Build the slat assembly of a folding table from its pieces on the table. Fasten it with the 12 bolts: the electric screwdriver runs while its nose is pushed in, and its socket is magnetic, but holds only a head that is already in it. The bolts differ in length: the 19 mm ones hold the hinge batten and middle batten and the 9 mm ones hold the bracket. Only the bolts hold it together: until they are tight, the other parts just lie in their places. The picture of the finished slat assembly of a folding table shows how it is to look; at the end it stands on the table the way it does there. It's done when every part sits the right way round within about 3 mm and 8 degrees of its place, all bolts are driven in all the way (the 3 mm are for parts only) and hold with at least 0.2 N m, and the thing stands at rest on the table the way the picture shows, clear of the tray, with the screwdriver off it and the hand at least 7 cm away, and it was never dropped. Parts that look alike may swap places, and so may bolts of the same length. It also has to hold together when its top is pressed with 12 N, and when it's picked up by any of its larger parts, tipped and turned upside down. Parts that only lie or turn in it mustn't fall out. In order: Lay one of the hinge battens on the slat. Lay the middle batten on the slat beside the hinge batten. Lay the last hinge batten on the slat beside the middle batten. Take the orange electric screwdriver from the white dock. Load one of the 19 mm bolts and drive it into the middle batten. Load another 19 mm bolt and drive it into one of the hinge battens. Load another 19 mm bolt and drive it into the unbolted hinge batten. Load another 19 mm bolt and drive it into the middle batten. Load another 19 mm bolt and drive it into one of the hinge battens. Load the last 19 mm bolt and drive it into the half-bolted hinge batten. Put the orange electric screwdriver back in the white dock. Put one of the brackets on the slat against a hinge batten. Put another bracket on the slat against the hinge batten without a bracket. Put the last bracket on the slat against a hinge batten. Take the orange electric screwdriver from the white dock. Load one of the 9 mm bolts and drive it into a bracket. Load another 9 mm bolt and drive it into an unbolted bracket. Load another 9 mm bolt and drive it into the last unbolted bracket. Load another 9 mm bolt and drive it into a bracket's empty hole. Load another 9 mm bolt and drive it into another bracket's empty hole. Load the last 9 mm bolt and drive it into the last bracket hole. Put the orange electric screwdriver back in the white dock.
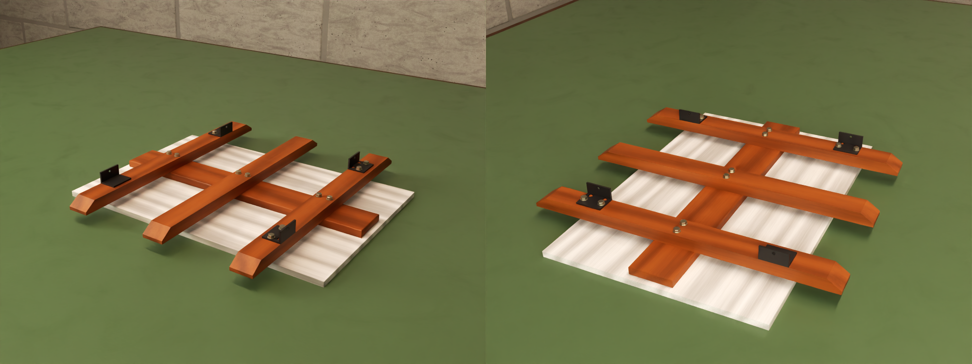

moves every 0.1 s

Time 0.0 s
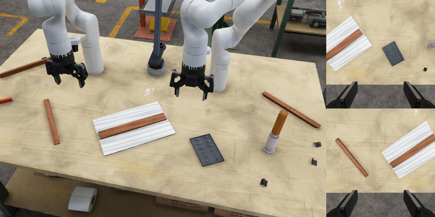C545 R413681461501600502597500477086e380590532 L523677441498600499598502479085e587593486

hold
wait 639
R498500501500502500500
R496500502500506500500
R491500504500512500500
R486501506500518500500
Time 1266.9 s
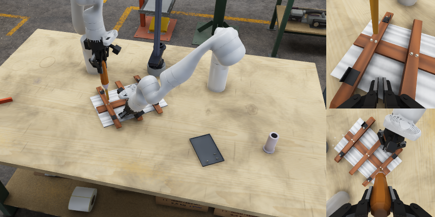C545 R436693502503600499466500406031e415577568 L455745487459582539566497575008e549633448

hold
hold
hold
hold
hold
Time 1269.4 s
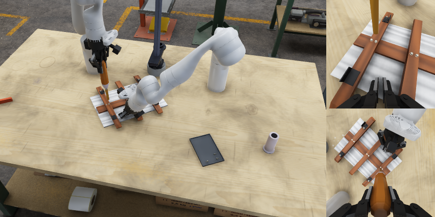C545 R436693502503600499466500406031e415577568 L455745487459582539566497575008e549633448

hold
hold
hold
hold
hold
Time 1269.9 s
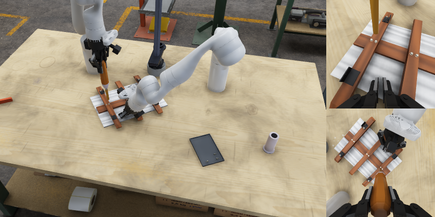C545 R436693502503600499466500406031e415577568 L455745487459582539566497575008e549633448

hold
hold
hold
hold
hold
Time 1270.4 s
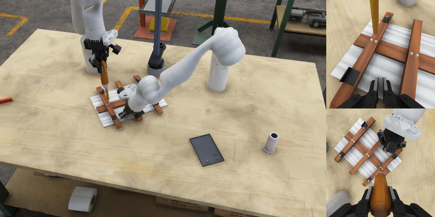C545 R436693502503600499466500406031e415577568 L455745487459582539566497575008e549633448

hold
hold
hold
hold
hold
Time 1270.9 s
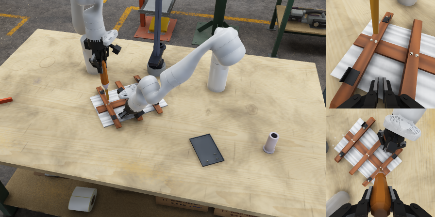C545 R436693502503600499466500406031e415577568 L455745487459582539566497575008e549633448

hold
hold
hold
hold
hold
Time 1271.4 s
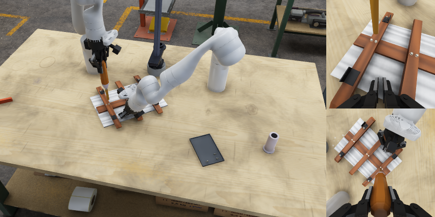C545 R436693502503600499466500406031e415577568 L455745487459582539566497575008e549633448

hold
hold
hold
hold
hold
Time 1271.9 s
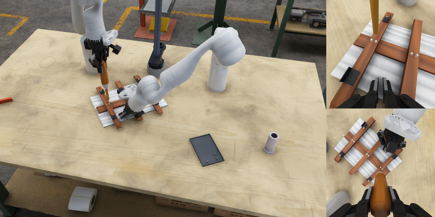C545 R436693502503600499466500406031e415577568 L455745487459582539566497575008e549633448

hold
hold
hold
hold
hold
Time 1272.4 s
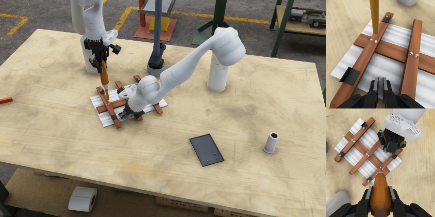C545 R436693502503600499466500406031e415577568 L455745487459582539566497575008e549633448

hold
hold
hold
hold
hold
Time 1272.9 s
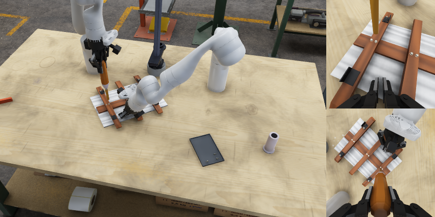C545 R436693502503600499466500406031e415577568 L455745487459582539566497575008e549633448

hold
hold
hold
hold
hold
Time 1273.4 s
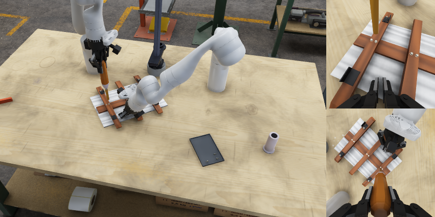C545 R436693502503600499466500406031e415577568 L455745487459582539566497575008e549633448

hold
hold
hold
hold
hold
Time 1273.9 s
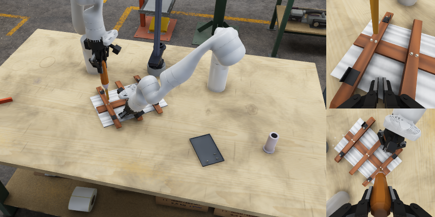C545 R436693502503600499466500406031e415577568 L455745487459582539566497575008e549633448

hold
hold
hold
hold
hold
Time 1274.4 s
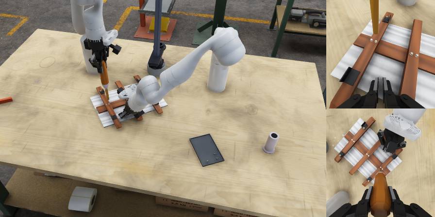C545 R436693502503600499466500406031e415577568 L455745487459582539566497575008e549633448

hold
hold
hold
hold
hold
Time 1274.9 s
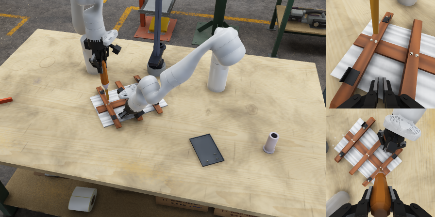C545 R436693502503600499466500406031e415577568 L455745487459582539566497575008e549633448

hold
hold
hold
hold
hold
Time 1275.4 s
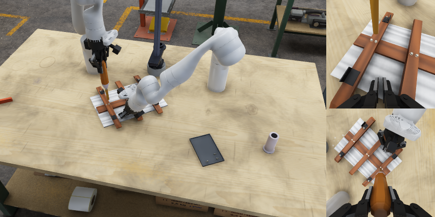C545 R436693502503600499466500406031e415577568 L455745487459582539566497575008e549633448

hold
R500500500
R500501499
R500503500
R500505500
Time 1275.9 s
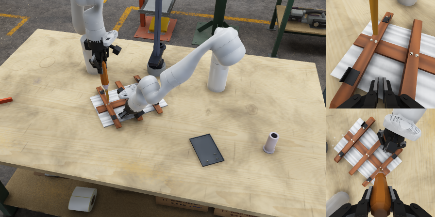C545 R436694501503600499466500406031e415577567 L455745487459582539566497575008e549633448

R500508500
R500509499
R500509500
R500506500
R500504501
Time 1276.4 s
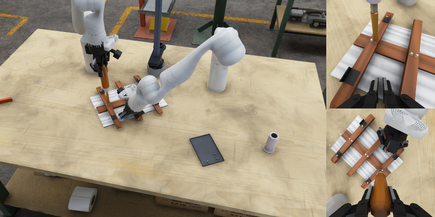C545 R436698501502600499466500406031e417577565 L455745487459582539566497575008e549633448

R500502500
R500502500
R500502500
R500503500
R500503500
